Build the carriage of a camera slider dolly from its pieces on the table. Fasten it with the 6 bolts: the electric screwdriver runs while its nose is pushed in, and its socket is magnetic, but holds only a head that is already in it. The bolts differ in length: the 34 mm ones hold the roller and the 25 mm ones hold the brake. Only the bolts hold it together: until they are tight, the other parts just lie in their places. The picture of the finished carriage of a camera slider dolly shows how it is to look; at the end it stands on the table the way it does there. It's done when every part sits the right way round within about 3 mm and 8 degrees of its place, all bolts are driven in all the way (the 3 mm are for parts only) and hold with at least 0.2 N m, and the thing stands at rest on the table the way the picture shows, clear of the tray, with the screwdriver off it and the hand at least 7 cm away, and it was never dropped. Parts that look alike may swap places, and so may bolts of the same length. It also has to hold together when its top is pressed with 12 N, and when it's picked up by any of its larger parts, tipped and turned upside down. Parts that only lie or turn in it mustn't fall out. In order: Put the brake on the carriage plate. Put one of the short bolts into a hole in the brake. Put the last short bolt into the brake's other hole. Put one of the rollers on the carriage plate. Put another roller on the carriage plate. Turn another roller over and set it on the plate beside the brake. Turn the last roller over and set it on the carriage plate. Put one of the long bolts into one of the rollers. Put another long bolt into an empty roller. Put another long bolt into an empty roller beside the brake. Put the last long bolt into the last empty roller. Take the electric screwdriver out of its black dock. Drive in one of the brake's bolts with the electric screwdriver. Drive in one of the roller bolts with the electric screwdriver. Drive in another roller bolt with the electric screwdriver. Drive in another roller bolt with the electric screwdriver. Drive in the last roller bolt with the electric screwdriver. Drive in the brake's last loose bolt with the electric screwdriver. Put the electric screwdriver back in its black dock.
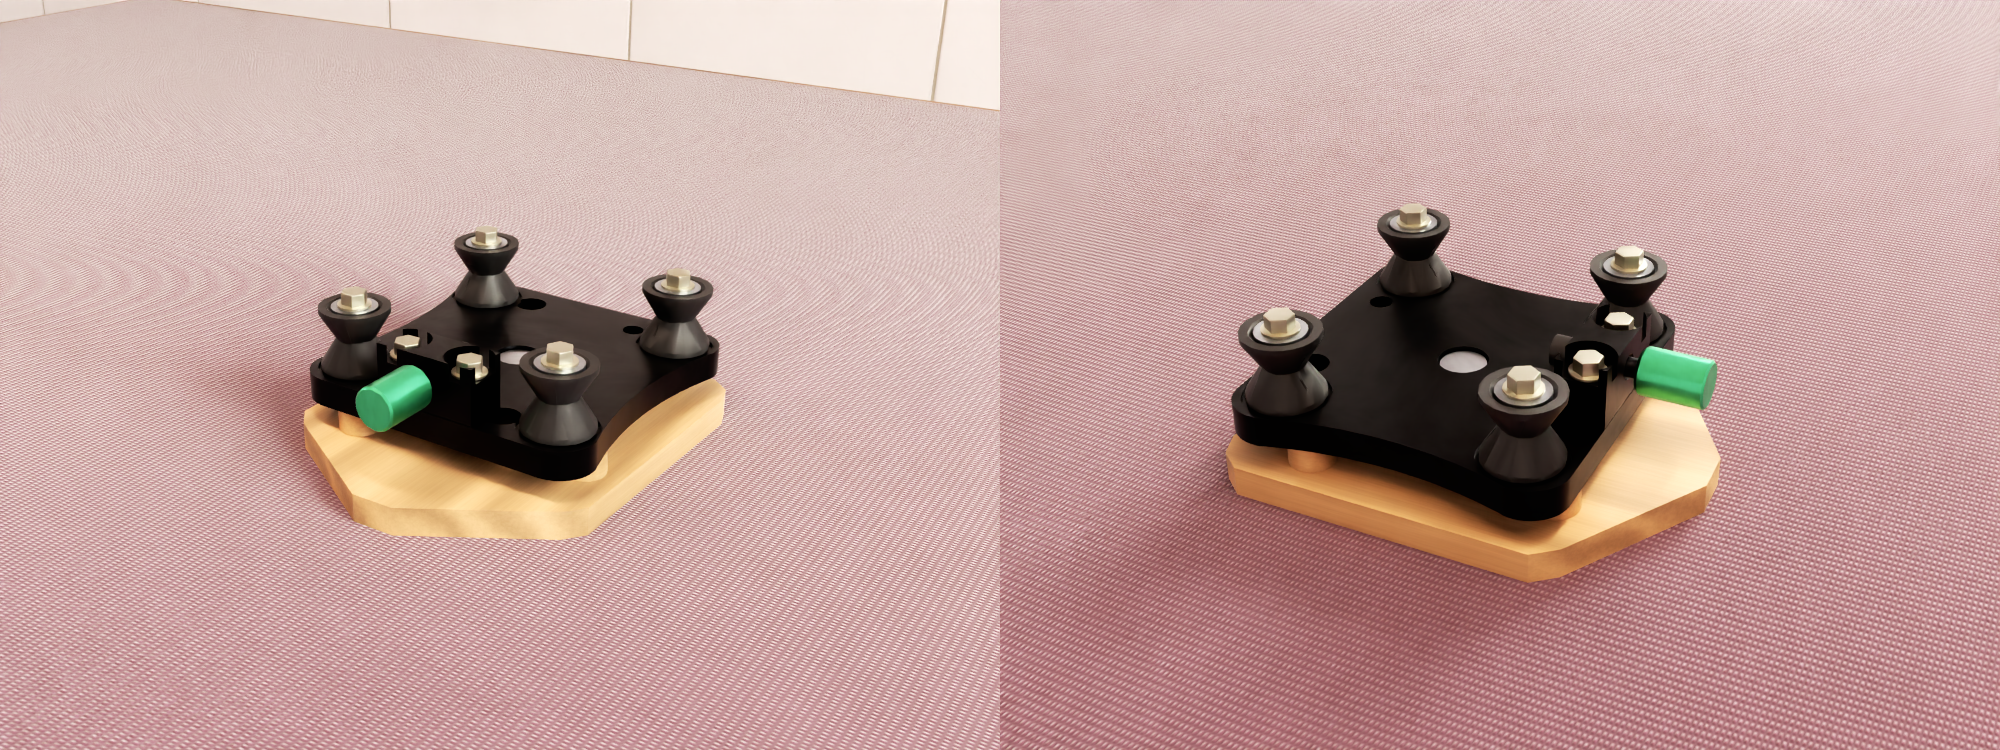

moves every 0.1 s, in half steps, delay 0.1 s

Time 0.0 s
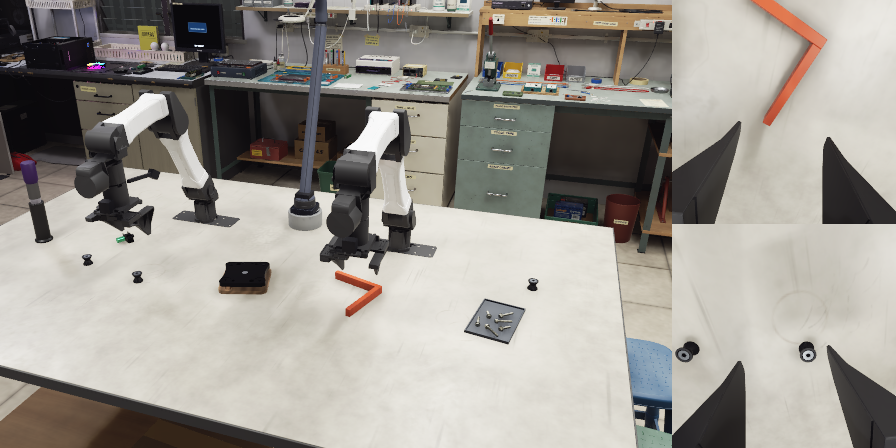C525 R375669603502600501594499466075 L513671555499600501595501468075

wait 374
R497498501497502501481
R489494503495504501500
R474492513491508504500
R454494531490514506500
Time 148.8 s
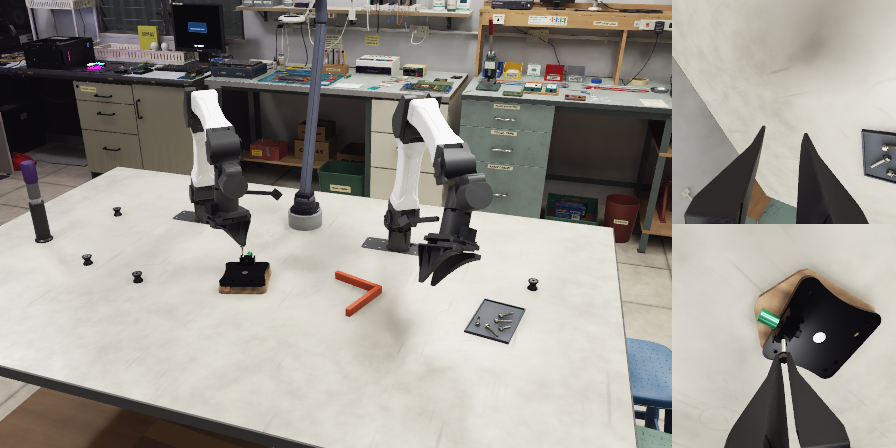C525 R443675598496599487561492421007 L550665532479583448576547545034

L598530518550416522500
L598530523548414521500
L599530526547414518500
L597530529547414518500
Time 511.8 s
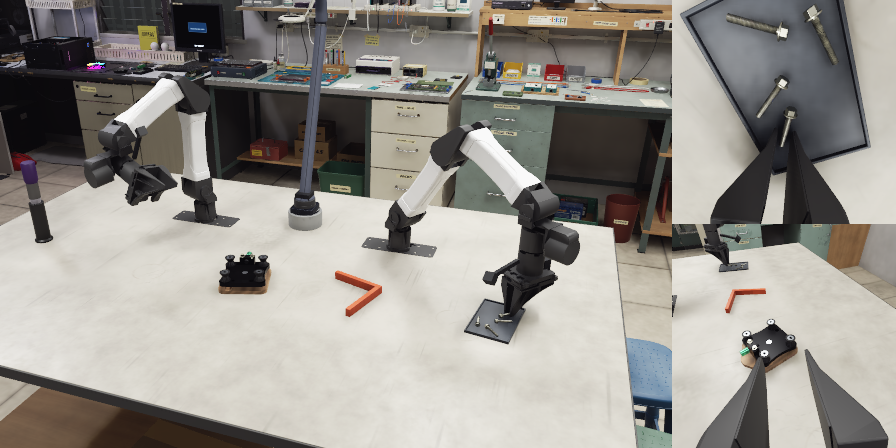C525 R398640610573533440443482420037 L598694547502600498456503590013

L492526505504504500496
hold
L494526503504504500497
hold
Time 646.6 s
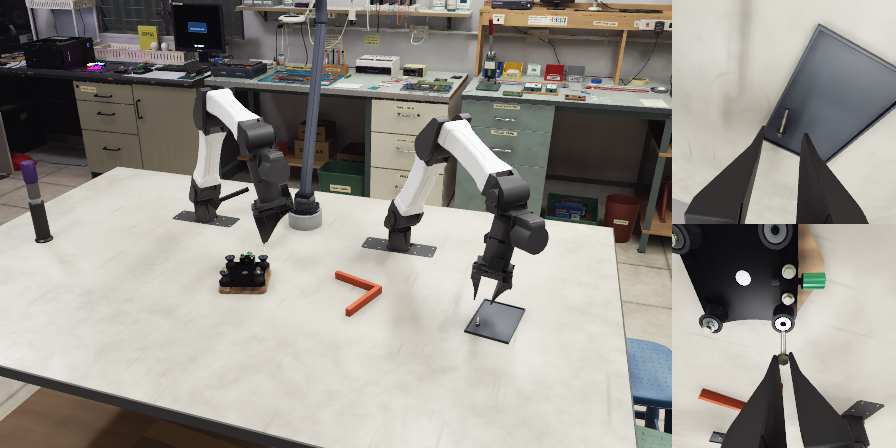C525 R458671597528596492489511599010 L582684544479595478594514469034

R491518492502510508500
hold
R495514492
hold
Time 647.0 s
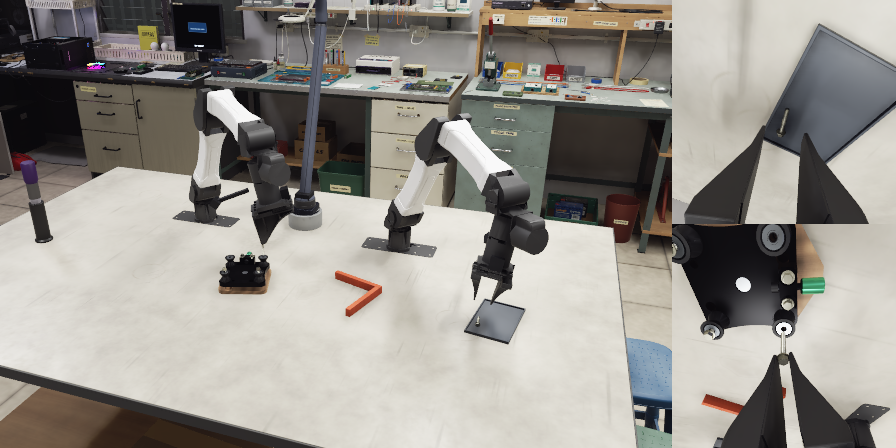C525 R457672597525596492491511599010 L582684544479595478594514469034

hold
hold
hold
hold
hold
hold
hold
hold
hold
hold
hold
hold
hold
hold
hold
hold
hold
hold
hold
hold
hold
hold
hold
hold
hold
hold
hold
hold
hold
hold
hold
hold
hold
hold
hold
hold
hold
hold
hold
hold
hold
hold
hold
hold
hold
R502502497500500500500
R508494498499498497500
R510492499499496495500
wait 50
R506504497501498498500
R505516496503500502500
R505524496505500503500
R504528498507500504500
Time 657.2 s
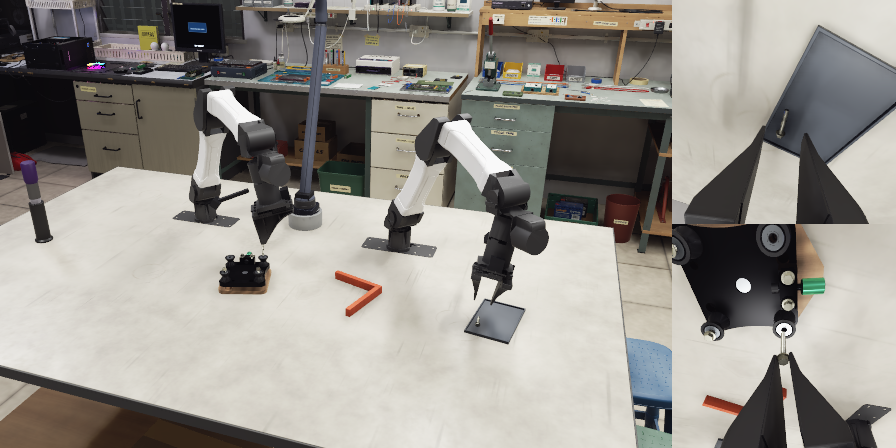C525 R457672597526596492491511599010 L582684544479595479594514469034

R502530497
R502526497507500504500
R502520497
hold
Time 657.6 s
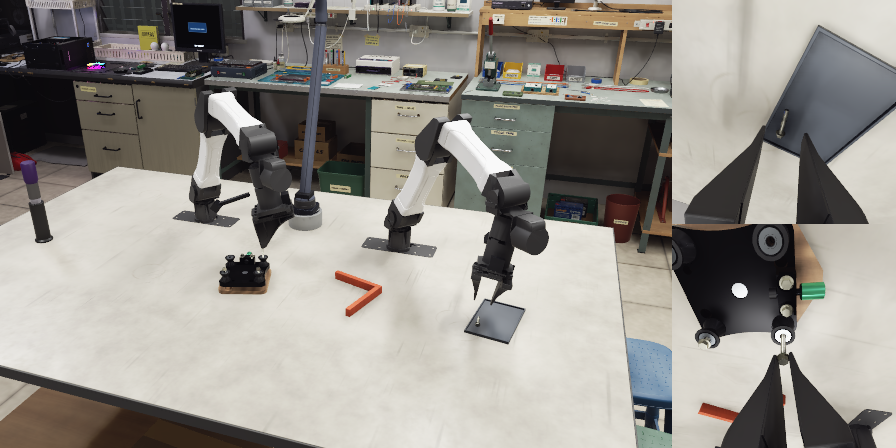C525 R457675597524597494491508599010 L582684544479595479594514469034

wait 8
R505510496502498501500
R506514494503490499500
R508520495503484499500
R508524495503482499500
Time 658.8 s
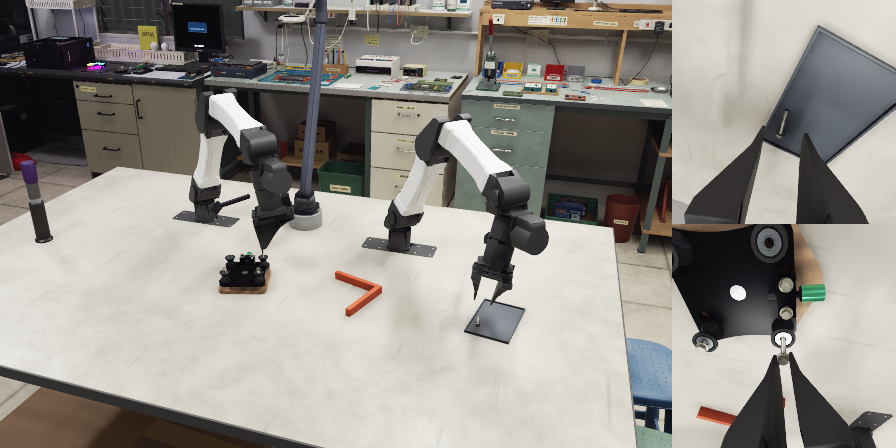C525 R457676597523597495491507599010 L582684544479595479594514469034

R509526496504482500500
R509528496504484500500
R508528498506486501500
R508528498506488501500
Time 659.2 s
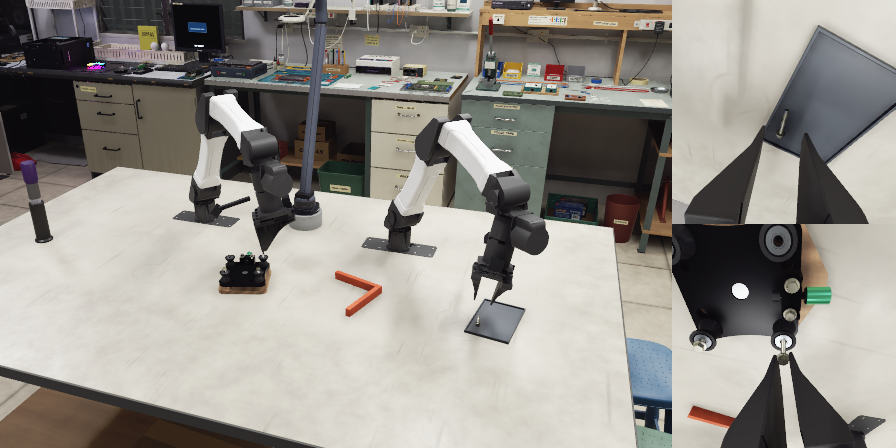C525 R458677597523597497485507599010 L582684544479595479594514469034

R506524497
R506518497
R506514497
hold
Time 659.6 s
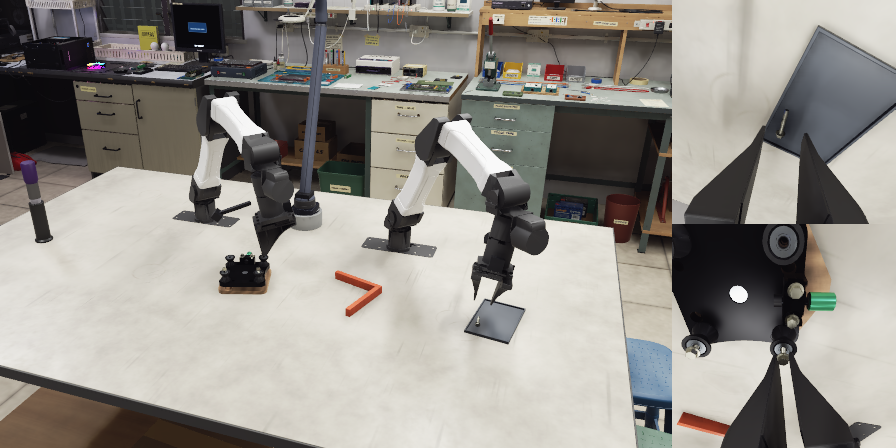C525 R458680597522597499481505598010 L582684544479595479594514469034

hold
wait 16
R504514498504498500500
R501516498503500502500
R501520498
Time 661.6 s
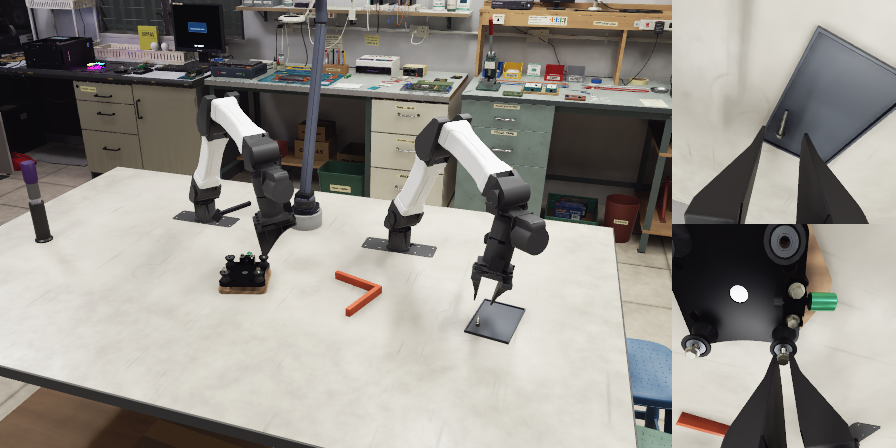C525 R458680597522597499481505598010 L582684544479595479594514469034

R501520498505500503500
R501520498
hold
hold
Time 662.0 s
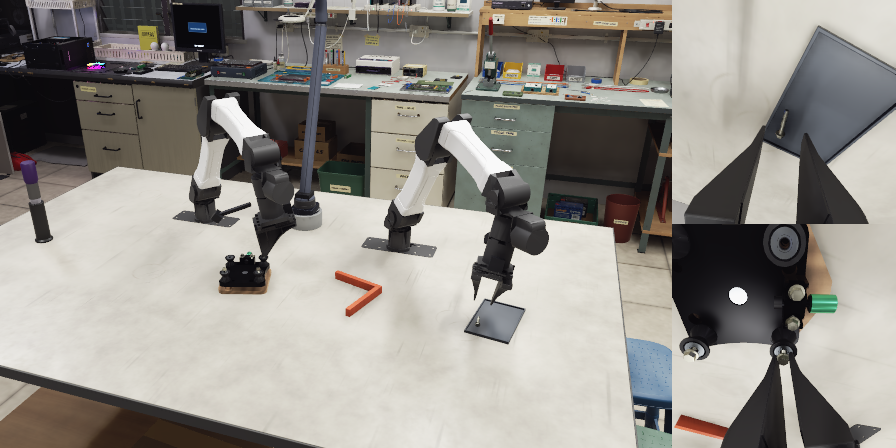C525 R458681597522598500481505598010 L582684544479595479594514469034

hold
hold
hold
R503516499
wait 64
L502516497500502500494
L491522488496502502500
L486532480494504503494
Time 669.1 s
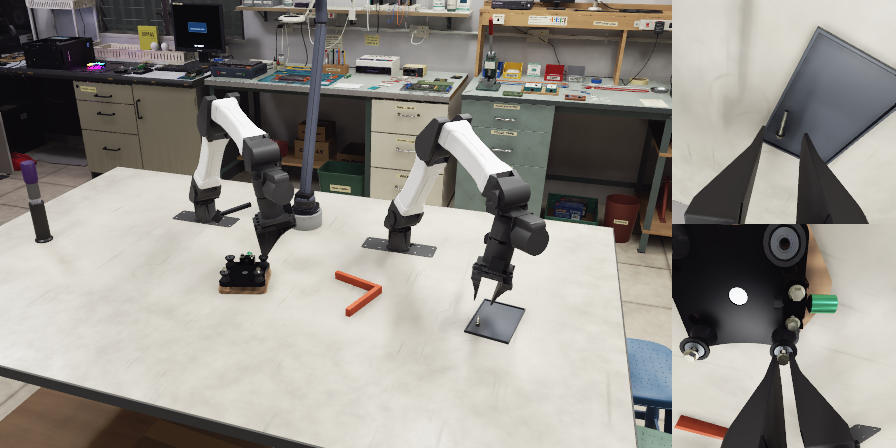C525 R458681597522598500481505598010 L582684544479595479594514469030

L482544480
L480554483495502504494
L478558487499502506500
L478560490500500507495
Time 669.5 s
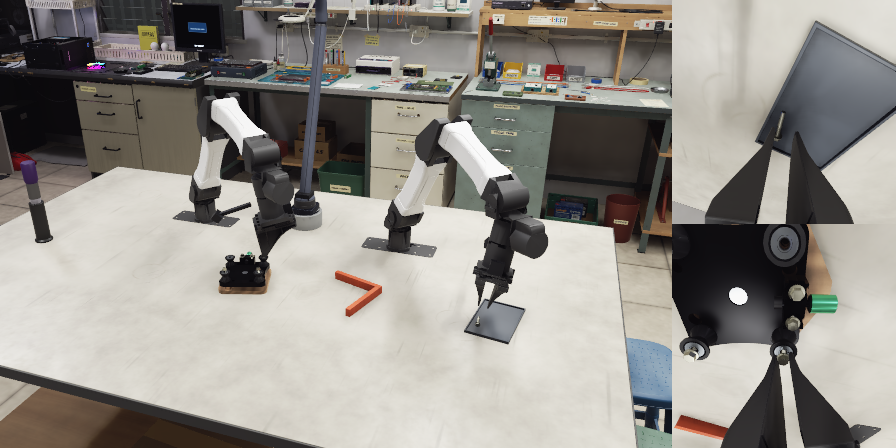C525 R458681597522598500481505598010 L582687543479595477594513468018

L479556492
L481550496503498506500
L481540496
hold
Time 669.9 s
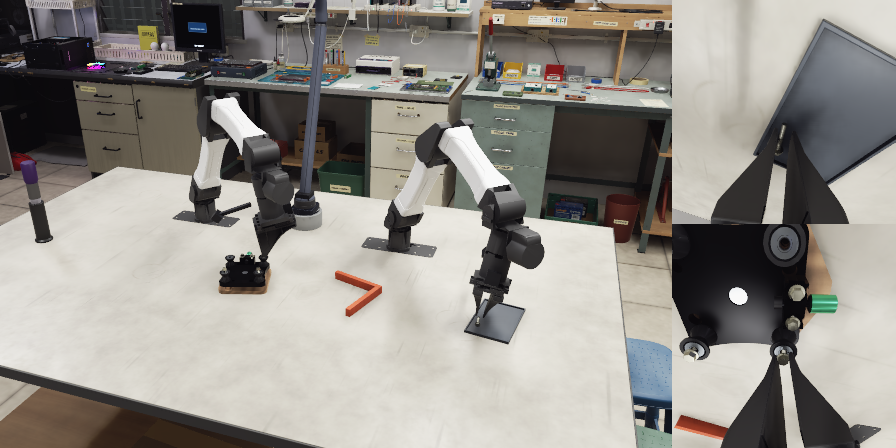C525 R458681597522598500481505598010 L580692542478595477593513467013

L486526496
L486526496503500506496
hold
L484526500503500506497
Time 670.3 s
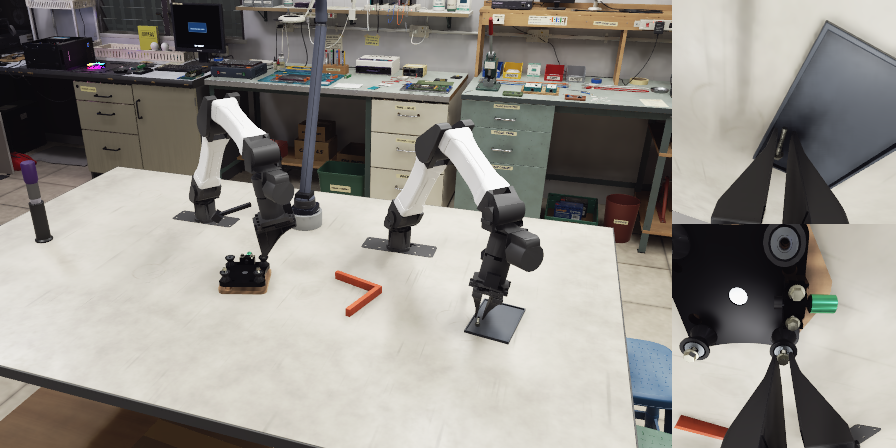C525 R458681597522598500481505598010 L580693542478595476594513467007

hold
hold
hold
L487526499504500505497
hold
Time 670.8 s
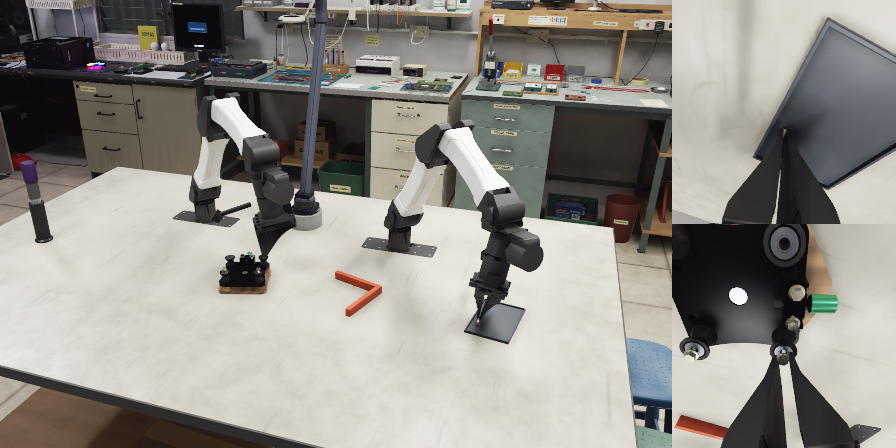C525 R458681597522598500481505598010 L580693542478595476594514467004

hold
L487526499504500505504
hold
hold
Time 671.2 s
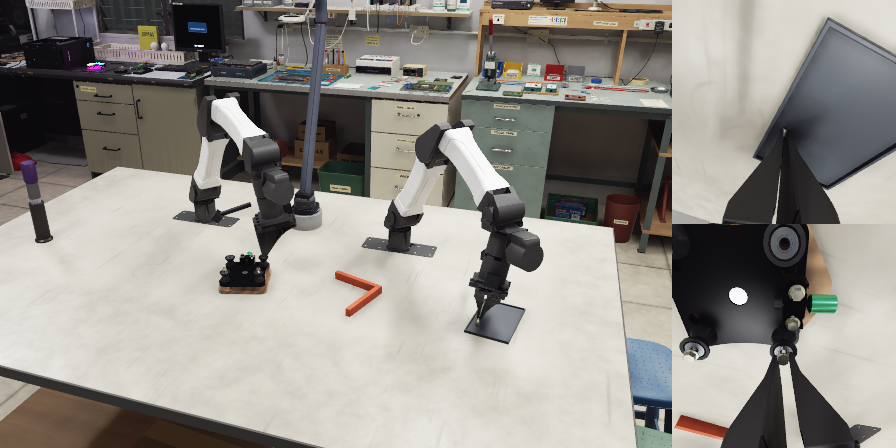C525 R458681597522598500481505598010 L580693542478595476594514468003

hold
hold
hold
hold
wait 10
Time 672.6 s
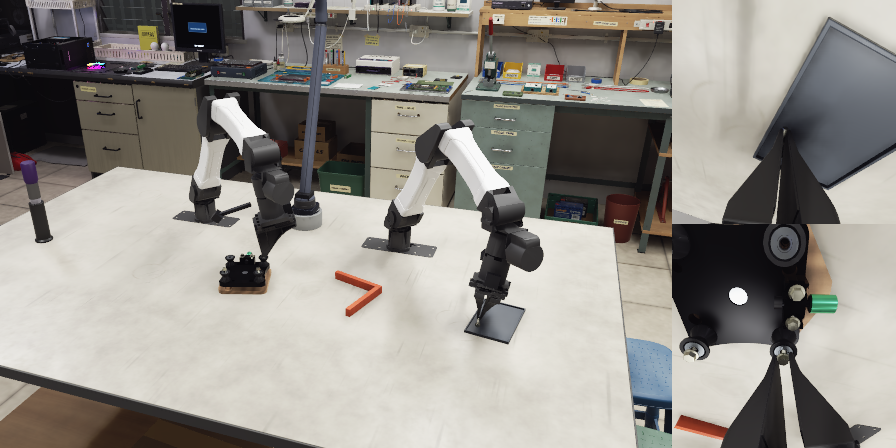C525 R458681597522598500481505598010 L580693542478595476594514468003

hold
hold
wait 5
R503516499503500502514
R503516499503500502508
